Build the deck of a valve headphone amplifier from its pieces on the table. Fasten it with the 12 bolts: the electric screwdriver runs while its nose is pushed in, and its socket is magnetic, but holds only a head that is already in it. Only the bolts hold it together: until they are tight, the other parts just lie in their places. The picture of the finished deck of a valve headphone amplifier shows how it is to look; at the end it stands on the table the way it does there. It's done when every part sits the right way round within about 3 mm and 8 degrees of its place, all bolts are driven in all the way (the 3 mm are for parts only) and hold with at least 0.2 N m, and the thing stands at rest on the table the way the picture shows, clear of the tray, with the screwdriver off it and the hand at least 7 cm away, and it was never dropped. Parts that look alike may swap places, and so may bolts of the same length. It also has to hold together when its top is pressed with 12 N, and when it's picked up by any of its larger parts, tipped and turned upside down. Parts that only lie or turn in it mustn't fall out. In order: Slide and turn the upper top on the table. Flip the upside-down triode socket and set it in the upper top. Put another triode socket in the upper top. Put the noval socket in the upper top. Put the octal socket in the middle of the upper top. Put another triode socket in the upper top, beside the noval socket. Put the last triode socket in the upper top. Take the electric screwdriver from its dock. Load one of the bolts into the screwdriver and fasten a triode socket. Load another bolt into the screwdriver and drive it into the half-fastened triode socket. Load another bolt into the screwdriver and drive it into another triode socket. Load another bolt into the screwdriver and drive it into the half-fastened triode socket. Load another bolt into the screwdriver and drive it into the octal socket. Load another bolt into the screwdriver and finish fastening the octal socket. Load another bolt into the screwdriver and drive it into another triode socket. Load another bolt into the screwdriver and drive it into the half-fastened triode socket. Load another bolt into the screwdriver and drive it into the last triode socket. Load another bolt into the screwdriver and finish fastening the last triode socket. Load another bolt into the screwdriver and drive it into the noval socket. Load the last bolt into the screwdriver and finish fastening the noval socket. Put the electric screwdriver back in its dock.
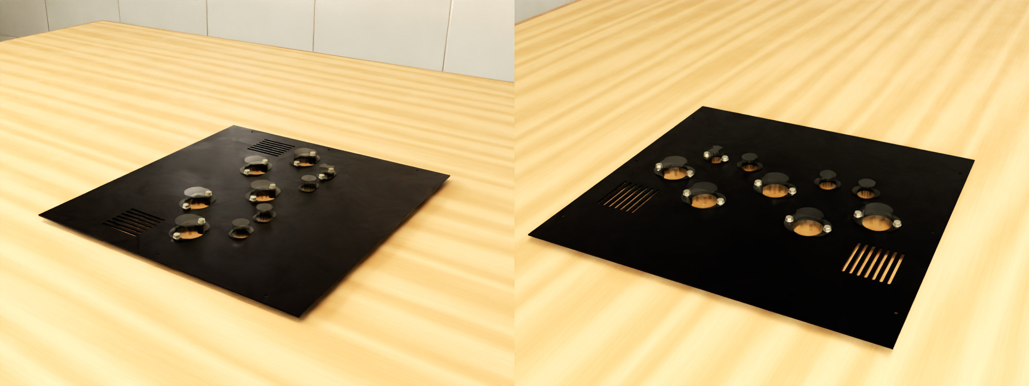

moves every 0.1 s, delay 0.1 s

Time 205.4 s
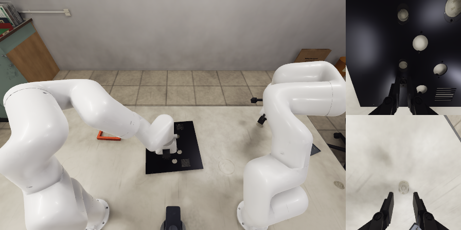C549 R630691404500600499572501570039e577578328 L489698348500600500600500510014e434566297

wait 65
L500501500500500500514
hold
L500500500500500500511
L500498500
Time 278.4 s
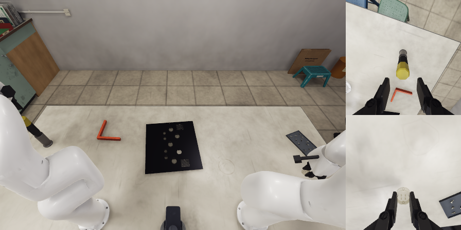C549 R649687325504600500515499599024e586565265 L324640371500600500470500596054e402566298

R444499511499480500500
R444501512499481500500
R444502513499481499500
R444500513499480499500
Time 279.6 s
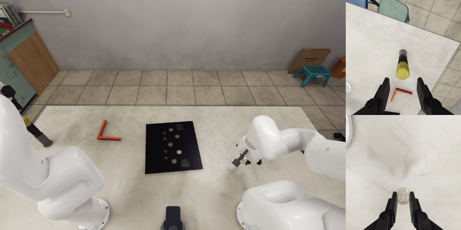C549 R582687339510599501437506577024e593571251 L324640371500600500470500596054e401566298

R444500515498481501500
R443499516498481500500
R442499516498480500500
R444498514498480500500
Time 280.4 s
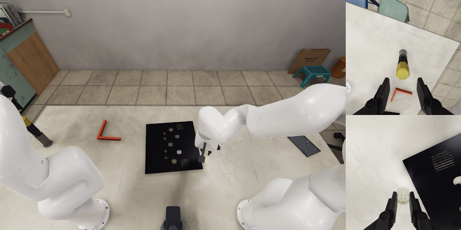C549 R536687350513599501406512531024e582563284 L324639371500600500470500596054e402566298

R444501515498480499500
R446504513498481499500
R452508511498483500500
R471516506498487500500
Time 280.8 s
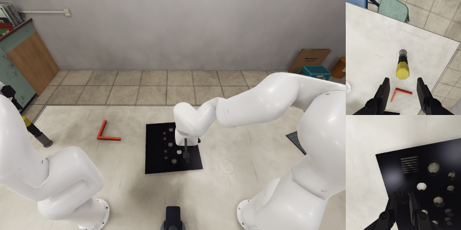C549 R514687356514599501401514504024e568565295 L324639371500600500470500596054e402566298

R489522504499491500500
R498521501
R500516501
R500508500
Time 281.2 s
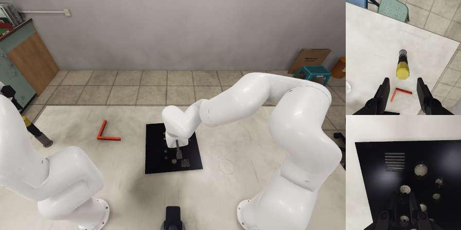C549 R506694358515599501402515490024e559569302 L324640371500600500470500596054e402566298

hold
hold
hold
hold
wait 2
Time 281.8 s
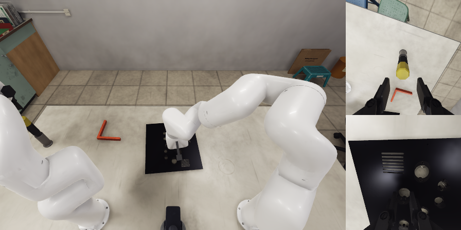C549 R506696358514599502401514491024e559569303 L324640371500600500470500596054e401566298

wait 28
R500501500
R500503499
R500504499
R500503499
hold
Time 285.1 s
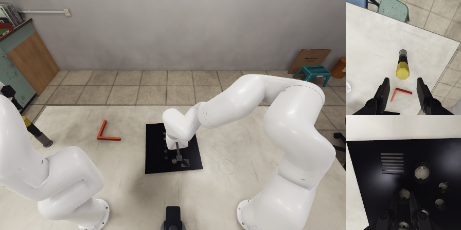C549 R506698357514599502401514491024e558569303 L324640371500600500470500596054e401566298

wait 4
R499500500500500501500
R498500500
R498500500500500501500
hold
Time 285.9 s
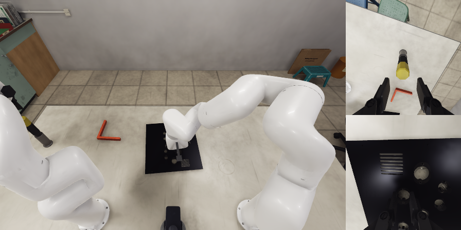C549 R506698357513599502401513490024e558569303 L324640371500600500470500596054e401566298

hold
R499500500500500501500
hold
hold
hold
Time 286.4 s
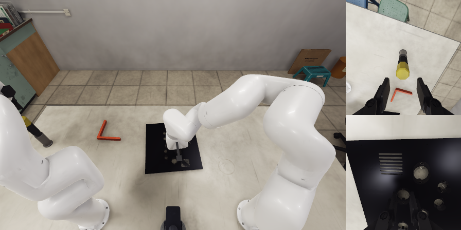C549 R506698357513599501401513491024e558569303 L324640371500600500470500596054e401566298

R499501499499500502500
R499501499498500507500
R501502500499500511500
R502502500500500510500
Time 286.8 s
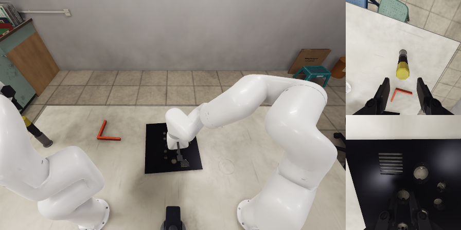C549 R505698357507600500401507491024e559569303 L324640371500600500470500596054e402566298

hold
hold
R501500500500500500500
hold
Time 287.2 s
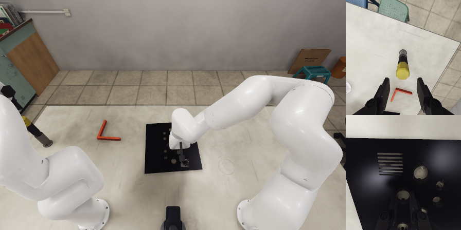C549 R506698357500600500400500491024e561568303 L324640371500600500470500596054e401566298

hold
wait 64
R500501500500500500514
hold
R500500500500500500511
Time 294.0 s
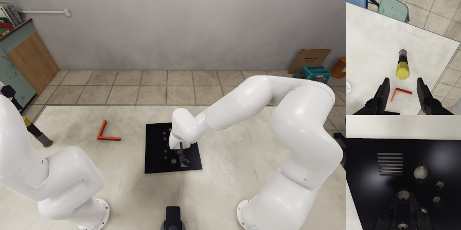C549 R506698357500600500400500491025e562568303 L324640371500600500470500596054e401566298

R500498500
R499495501
R499487500500502500500
R500479500500505500500
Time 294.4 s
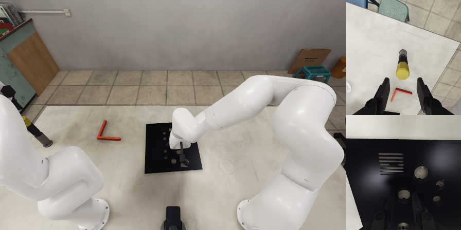C549 R506697357500600500400500491036e562568302 L324640371500600500470500596054e401566298

R502474499500514500500
R507478498499523499503
R517483502499531500500
R528489505499535500496
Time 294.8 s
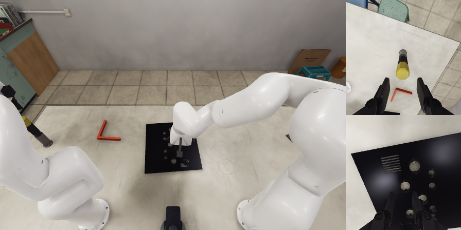C549 R508688357500600500401500514036e567565297 L324640371500600500470500596054e401566298

R536494507498537500500
R534496505498535499500
R537497506499536499500
R535497505499536499500
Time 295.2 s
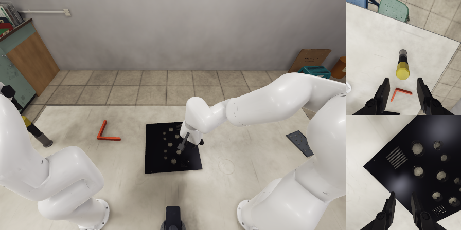C549 R522685359500600498421501561032e573564292 L324640371500600500470500596054e401566298

R536497505499536499500
R535497505499536499497
R535497505499536499500
R534497505499536499500
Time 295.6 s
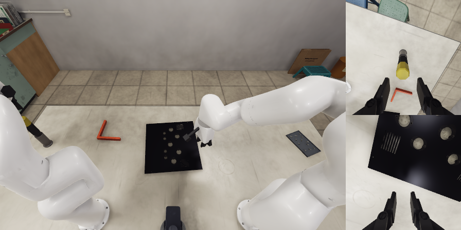C549 R536684361500600497461502592029e578563288 L324640371500600500470500596054e401566298

R535497505499536499500
R535497504499537498500
R536498504498537498500
R534498506499535498497
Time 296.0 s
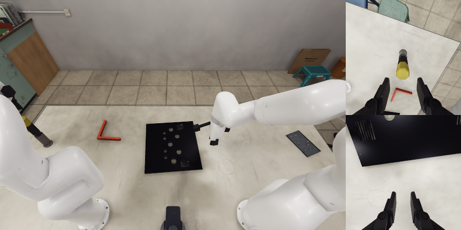C549 R550683363500600496513504599029e582563284 L324640371500600500470500596054e401566298

R536498506499535498500
R536497505499536498495
R536497504499536498506
R537498503499536498500
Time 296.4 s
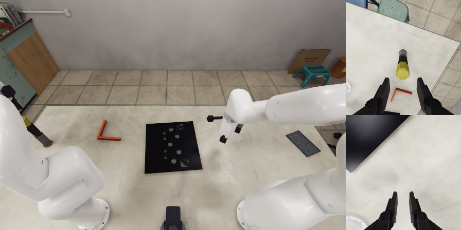C549 R565682365500600495559505580024e583563282 L324640371500600500470500596054e401566298

R536498503499536498500
R534499503499535498500
R534499504499536497500
R534499504499536497497
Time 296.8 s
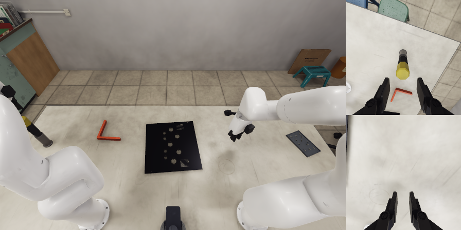C549 R580681366499600493591504540024e584563281 L324640371500600500470500596054e401566298

R534498505499535497500
R537499505499536497496
R536501504499536497506
R536501505499536497500
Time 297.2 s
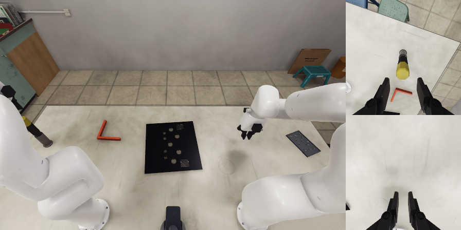C549 R594681368499600492600500490020e584563284 L324640371500600500470500596054e402566298

R535500504499536497500
R535497505499535497500
R537498505499536497500
R535499505499535496496
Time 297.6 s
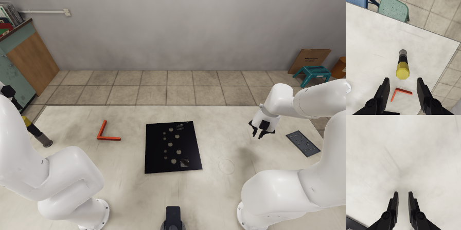C549 R608680370499600491582496443020e584563288 L324640371500600500470500596054e402566298

R537501505499537496500
R535500505500536496500
R535500505499535497500
R537499505499536496500
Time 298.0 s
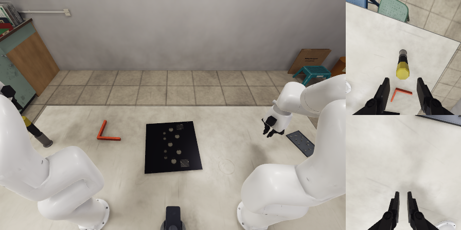C549 R623681372499600490543492410016e586564295 L324640371500600500470500596054e402566298

R536499505499535496500
R534500504499535496497
R534500505499535496500
R532501505499535496496
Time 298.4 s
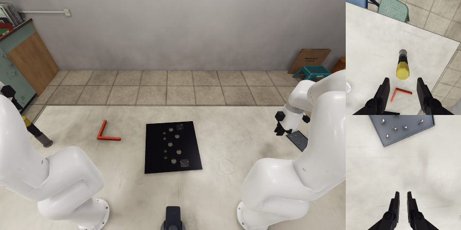C549 R637680374499599489493489401012e588566302 L324640371500600500470500596054e401566298

R534501505499536496500
R535501503499536496500
R536502504499536495500
R536503504499535495500
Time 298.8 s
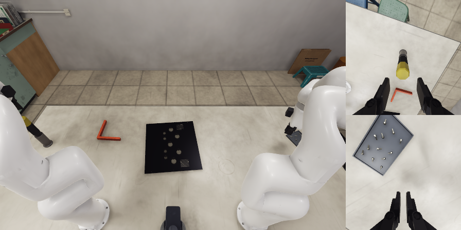C549 R651681376499599488445489417011e591569310 L324640371500600500470500596054e402566298

R536503505499536495500
R536502505500536495503
R537502505500536495500
R536504503499535495500
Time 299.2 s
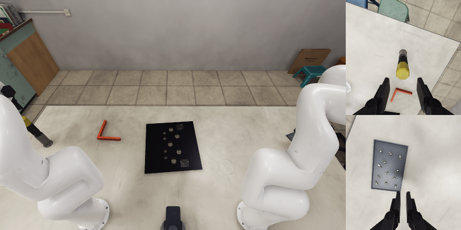C549 R666682378500599487411494455011e595574320 L324640371500600500470500596054e401566298

R532506502499532496496
R524510503499528496500
R513514501500519497500
R504516502500510498500
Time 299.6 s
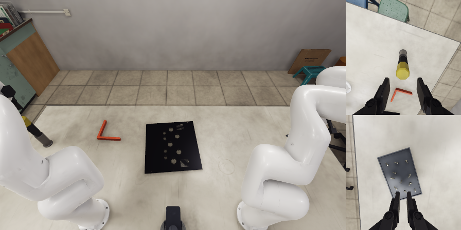C549 R678685379499599486400499497010e600581328 L324640371500600500470500596054e402566298

R501511499
hold
hold
hold
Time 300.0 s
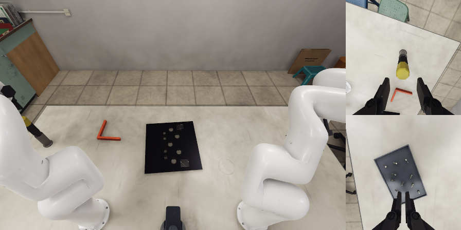C549 R678688379500599486400500503007e600584330 L324640371500600500470500596054e401566298

hold
hold
hold
R500500500
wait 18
L499506500
L499514499500499500500
L499522498
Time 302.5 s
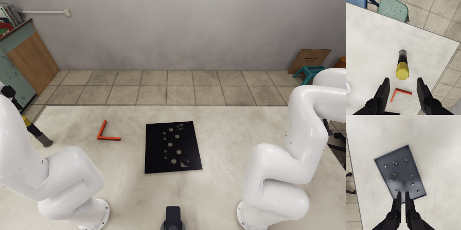C549 R678688379500599486400500502007e600583330 L324641371500600500470500596054e401566298

L499523499
L499525499
L500527499e494501501
L500524499
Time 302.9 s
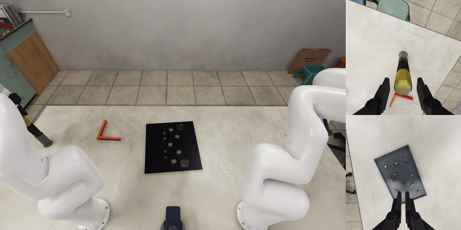C549 R678689379500599486400500502007e600583330 L324651370500600500470500595054e400566299

L500519500
L500516501
L500512501
L500506501
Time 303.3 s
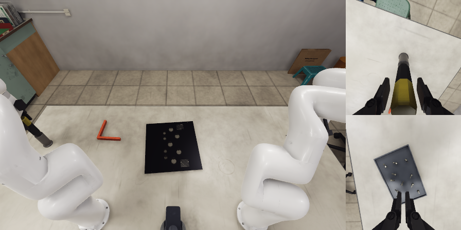C549 R678688379500599486400500502007e600583330 L323659370500600500470500595054e398567300

hold
hold
L500500500500500500460
L500500500500500500460
L500500500500500500460
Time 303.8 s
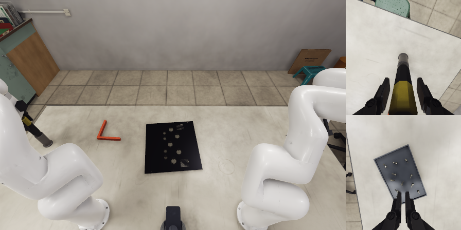C549 R678688379500599486400500502007e600583330 L324660370500600500470500595054e398567300

hold
L500500500500500500460
L500500500500500500462
hold
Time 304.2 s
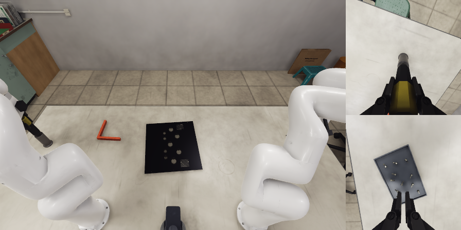C549 R678688379500599486400500502007e600583330 L323660370500600500470500595033e398567300

hold
hold
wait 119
R500502498499502500500
R500507492497507501500
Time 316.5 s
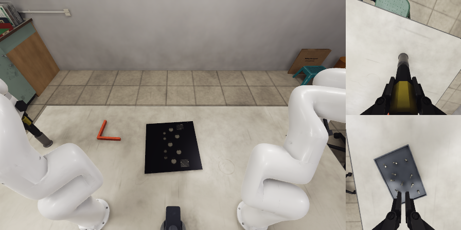C549 R678688379500599486400500502007e600583330 L323660370500600500470500595033e398567300

R499512487495512501500
R499514484493515501500
R499515486493514501500
R499515491
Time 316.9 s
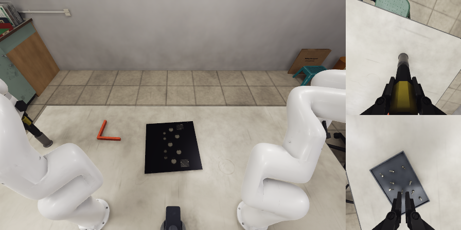C549 R678692375496598480401500517007e601586333 L323660370500600500470500595033e398567300

R500512496498503500500
R500508500
R500506501
R501503501
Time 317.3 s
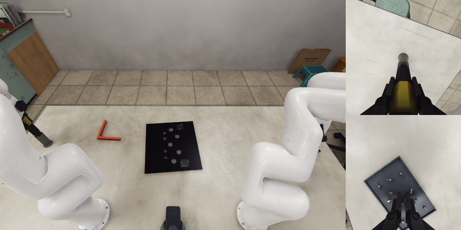C549 R678698372494597476403500524007e602589335 L323660370500600500470500595033e398567300

R500502502
R499504501
R499504500
R500504499
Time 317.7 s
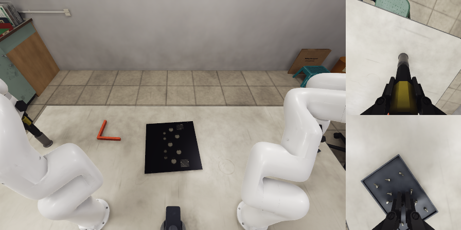C549 R678699373494597476403500524007e602590336 L323660370500600500470500595033e398567300

R500504499
hold
hold
hold
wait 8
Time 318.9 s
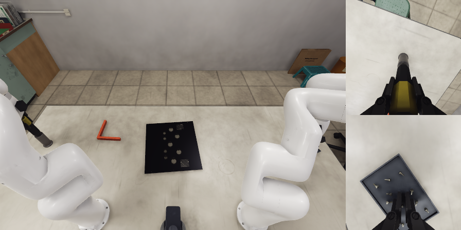C549 R678699373494597476403500524007e602590336 L324660370500600500470500595033e398567300

hold
hold
hold
R499503500
R499500500
R500498500
R500497500
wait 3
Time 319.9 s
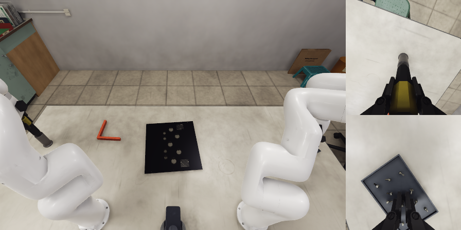C549 R678699373494597476403500524007e602590336 L323660370500600500470500595033e398567300

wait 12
R500501499
R500502498
R500502498
hold
hold
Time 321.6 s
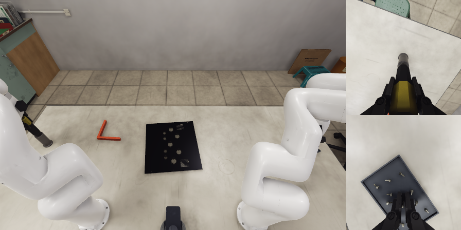C549 R678699372494597476403500524007e602590336 L323660370500600500470500595033e398567300

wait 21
R500498500
R500497500
hold
hold
